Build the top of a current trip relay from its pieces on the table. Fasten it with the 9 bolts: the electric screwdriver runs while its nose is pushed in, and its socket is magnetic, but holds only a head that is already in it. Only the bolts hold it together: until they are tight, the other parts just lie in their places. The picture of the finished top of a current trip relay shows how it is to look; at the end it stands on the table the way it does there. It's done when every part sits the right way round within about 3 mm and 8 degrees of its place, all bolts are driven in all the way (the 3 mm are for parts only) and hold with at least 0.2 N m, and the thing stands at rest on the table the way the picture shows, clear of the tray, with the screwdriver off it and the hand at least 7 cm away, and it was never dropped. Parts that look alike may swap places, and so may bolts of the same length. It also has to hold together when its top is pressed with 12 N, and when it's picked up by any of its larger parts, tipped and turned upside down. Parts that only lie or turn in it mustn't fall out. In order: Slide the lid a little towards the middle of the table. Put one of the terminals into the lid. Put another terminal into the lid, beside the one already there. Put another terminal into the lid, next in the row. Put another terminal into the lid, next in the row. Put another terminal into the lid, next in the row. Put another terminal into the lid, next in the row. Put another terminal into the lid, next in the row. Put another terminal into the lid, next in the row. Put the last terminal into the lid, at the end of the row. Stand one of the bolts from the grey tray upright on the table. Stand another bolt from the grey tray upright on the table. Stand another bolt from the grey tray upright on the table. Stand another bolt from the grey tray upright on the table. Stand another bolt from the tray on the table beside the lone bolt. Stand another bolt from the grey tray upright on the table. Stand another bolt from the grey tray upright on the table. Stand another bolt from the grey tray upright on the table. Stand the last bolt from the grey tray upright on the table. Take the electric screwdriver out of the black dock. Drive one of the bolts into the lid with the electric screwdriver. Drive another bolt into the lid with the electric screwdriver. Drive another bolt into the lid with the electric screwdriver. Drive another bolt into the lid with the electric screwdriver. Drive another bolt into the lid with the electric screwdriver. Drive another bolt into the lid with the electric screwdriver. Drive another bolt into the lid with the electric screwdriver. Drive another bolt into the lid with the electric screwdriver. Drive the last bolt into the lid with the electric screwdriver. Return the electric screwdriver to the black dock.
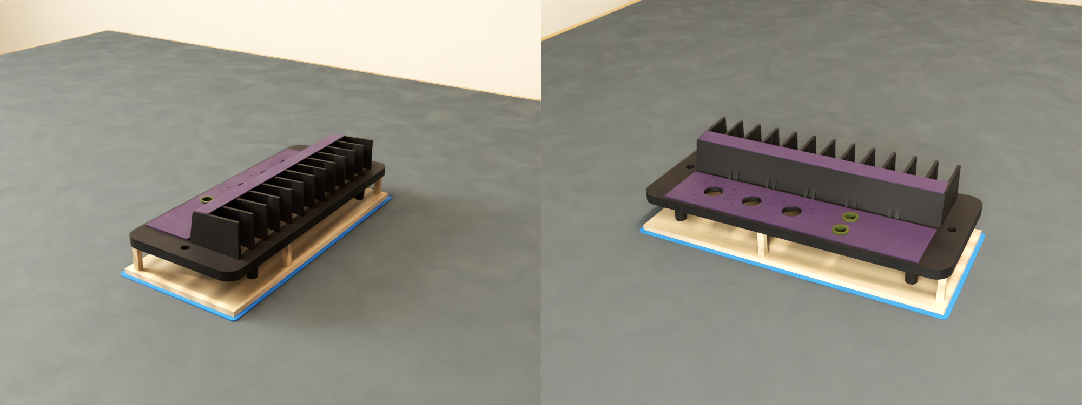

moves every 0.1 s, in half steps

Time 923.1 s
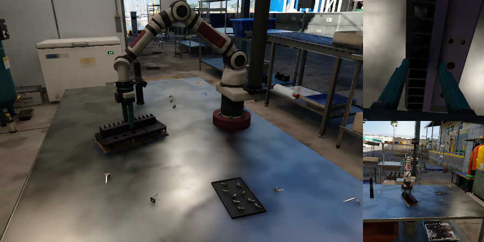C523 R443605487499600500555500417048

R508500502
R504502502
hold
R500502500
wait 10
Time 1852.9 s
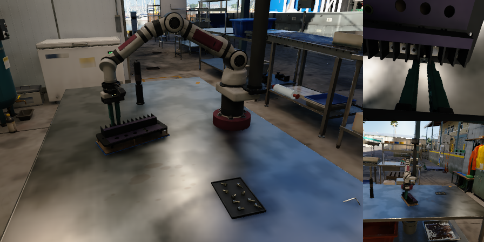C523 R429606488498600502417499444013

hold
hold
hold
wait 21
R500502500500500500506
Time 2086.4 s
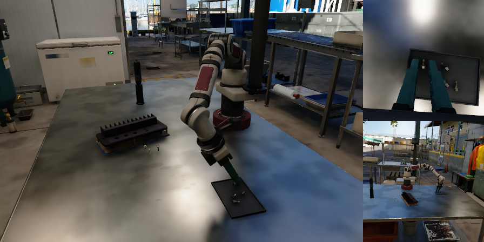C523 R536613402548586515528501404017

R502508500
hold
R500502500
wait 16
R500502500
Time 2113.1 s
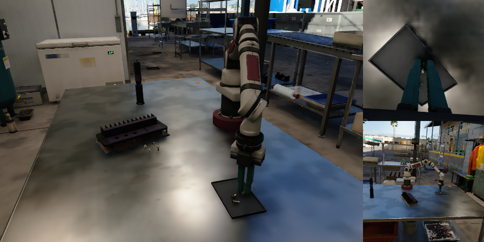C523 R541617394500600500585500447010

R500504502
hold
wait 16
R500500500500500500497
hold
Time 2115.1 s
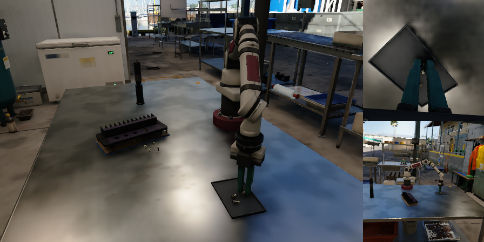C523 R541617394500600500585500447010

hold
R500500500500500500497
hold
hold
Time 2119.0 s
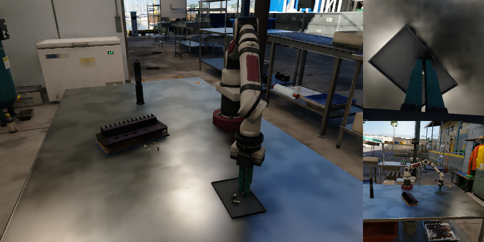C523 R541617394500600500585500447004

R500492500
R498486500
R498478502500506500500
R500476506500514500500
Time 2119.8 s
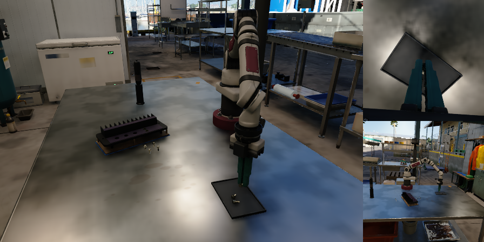C523 R540612397500600500570500429004

R497500516500538500500
R499500516500538502500
R499500516500536502500
R499502516502536500500
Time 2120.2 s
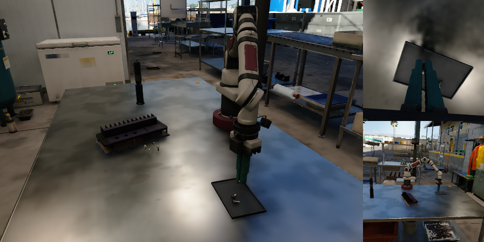C523 R539612400499600500548500412004

R499506516500534500500
R498508512500528500500
R498512506500518500500
R498514504500510500500
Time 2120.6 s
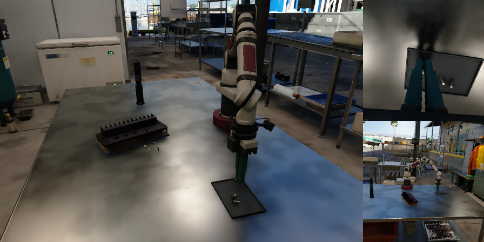C523 R539614403499600500528500404004

R500514502
R500512502
R500508500
R500506500
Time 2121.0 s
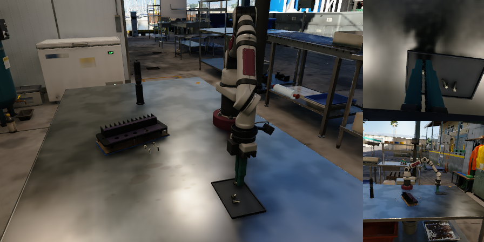C523 R539616403499600500527500404004

hold
R500502500
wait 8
R500500500500500500514
R500500500500500500509
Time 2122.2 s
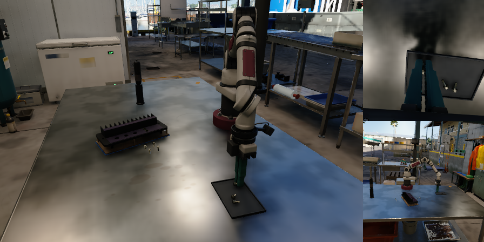C523 R539617403499600500527500404004

hold
hold
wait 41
R500498500
R500492500
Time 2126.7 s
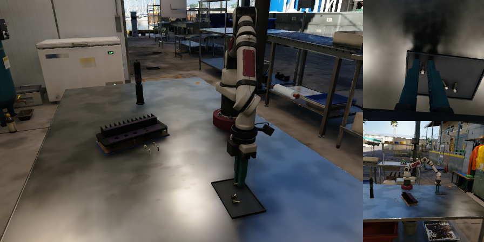C523 R539617403499600500527500404013

R500484502500500498504
R498476502502500494500
R498476500505500486500
R496482498509500474500
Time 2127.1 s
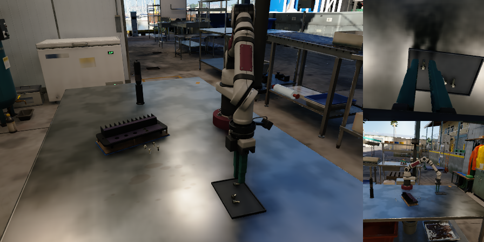C523 R538612403504600501527500404017

R494490498511500466500
R494494498511500462500
R496496498511500464500
R496498498511500466500
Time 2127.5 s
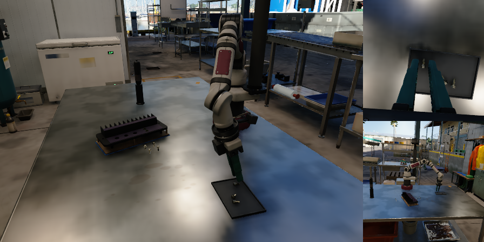C523 R537611403530595509527501404017

R496500498509502468500
R496506498505502474500
R496510498503500484500
R498512498502500492500
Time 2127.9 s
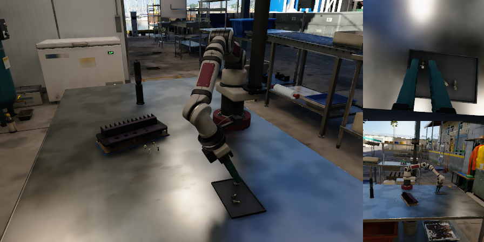C523 R536611402546588513527501404017

R500512500
R502510500
R500506500
R500504500
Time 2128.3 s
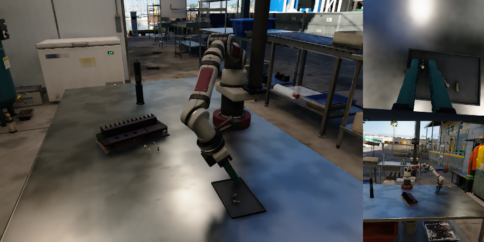C523 R536614402548586514527501404017

hold
hold
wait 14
R500502500
R500506500
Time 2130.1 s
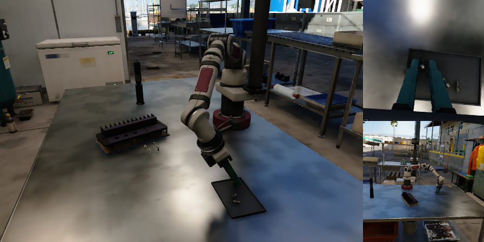C523 R536614402548587514527501404017

R500508500
R500510500
R500508500
R500506500
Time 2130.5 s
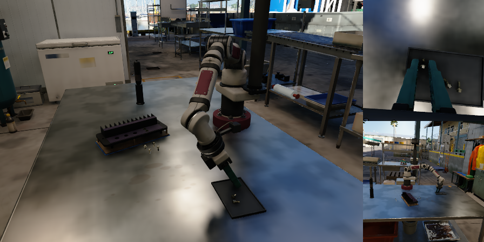C523 R536616402548587514527501404017

hold
R500502500
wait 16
R500500500500500500497
hold
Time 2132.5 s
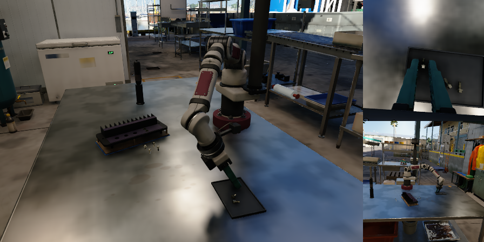C523 R536617402548587514527501404017

hold
R500500500500500500497
R500500500500500500497
hold
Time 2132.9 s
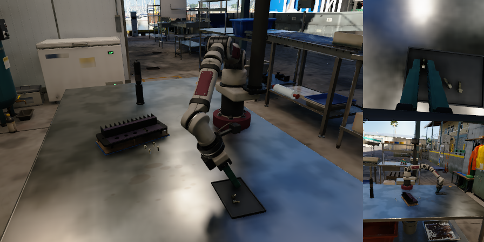C523 R536617402548587514527501404011

R500500500500500500497
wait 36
R500498500
R500492500
R498486500
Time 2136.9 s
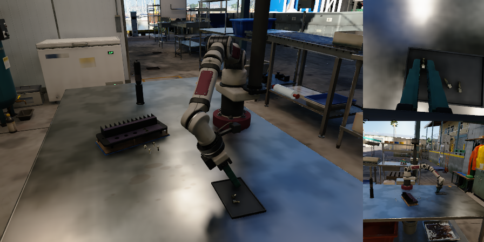C523 R536616402548587514527500404011

R492476502500502502500
R484468509502504506500
R469472519503506514500
R453482530503510522500
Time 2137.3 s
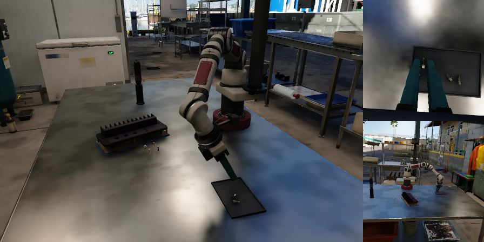C523 R532610404544589513524502403011

R441492538503512528500
R434498543503514532500
R430500545505516534500
R430500545505516536500
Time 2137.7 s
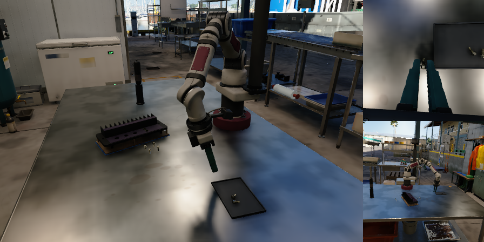C523 R519609413525596511512508401011

R430502547505516536500
R430502547505516536500
R430500545505516536500
R428500545505516536500
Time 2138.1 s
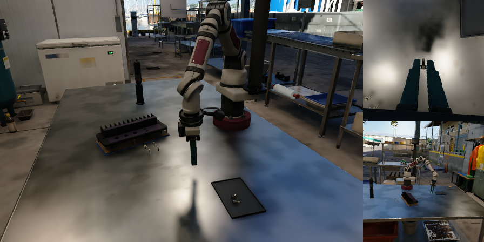C523 R504609423501599512497512401011

R426500545505516536500
R426500543505516536500
R428500545505516536500
R430500545505516536500
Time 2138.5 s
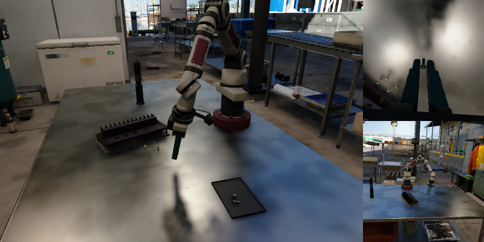C523 R489609432478596517482513403011

R430500545505516536500
R430500545505516536500
R428500545503516536500
R428500545503516536500
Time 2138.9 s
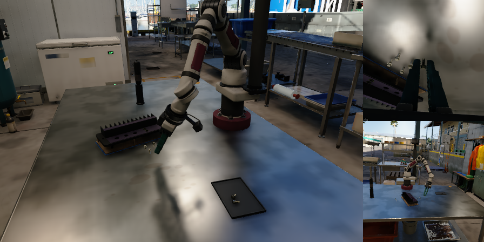C523 R474609442458588523467509406011

R432500543505516534500
R437502538505514532500
R447504532503512528500
R457506526501510524500
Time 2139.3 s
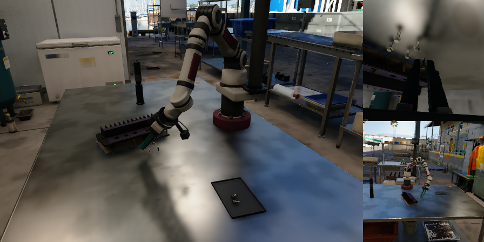C523 R461610450443576531456503410011

R467510519503508518500
R476512513502504512500
R486514509500502508500
R492516506500502506500
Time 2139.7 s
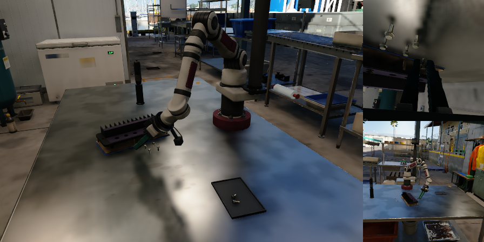C523 R456612454437570534452500412011

R494514504
R498512502
R500508500
R500506500
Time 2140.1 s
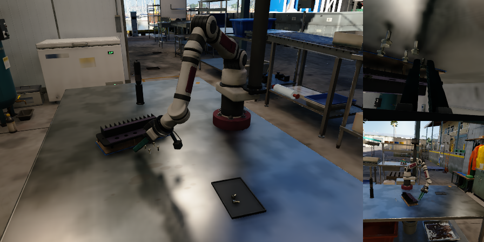C523 R455615454436569534452499412011

R500506500
hold
R500502500
R500502500
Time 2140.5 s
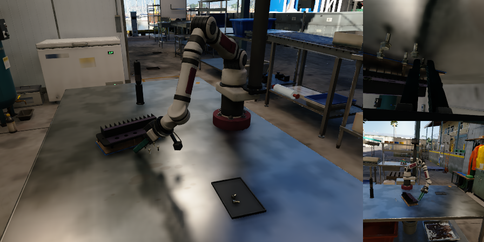C523 R455616454436569534452499412011

hold
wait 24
R500500500500500500508
hold
hold
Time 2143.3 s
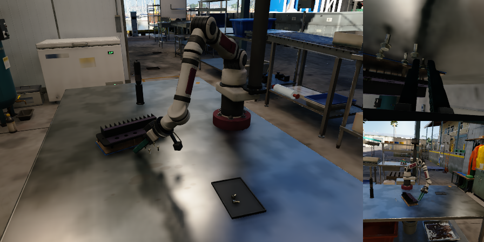C523 R455616454436569534452499412013

hold
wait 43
R502496498
R506490496500500500497
R512480494
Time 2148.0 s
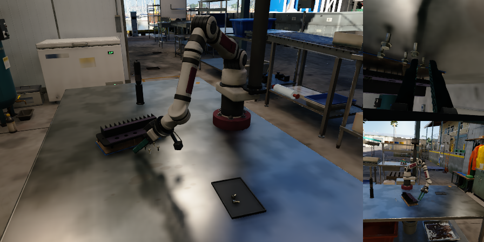C523 R456615454436569534452499412019

R520472487500496498500
R531474477502490492497
R543482468504484488500
R554490458505476484497
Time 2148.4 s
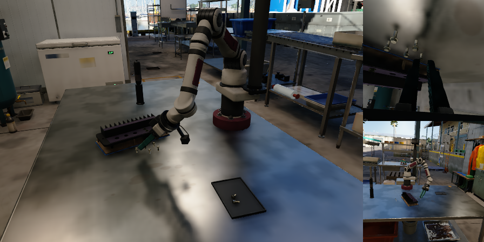C523 R462610449437572530458502409013

R562494450505472480500
R564498445503470478500
R564500447503468478500
R562500448503468478500
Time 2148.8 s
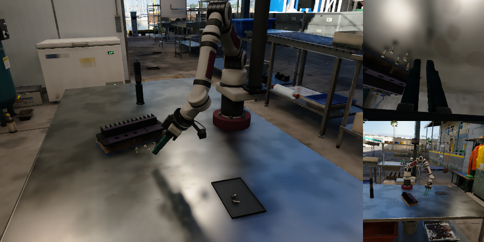C523 R476609438443580519480510402010

R560498448505468478500
R562498446505468478500
R564502447503468478500
R564502445503468476500
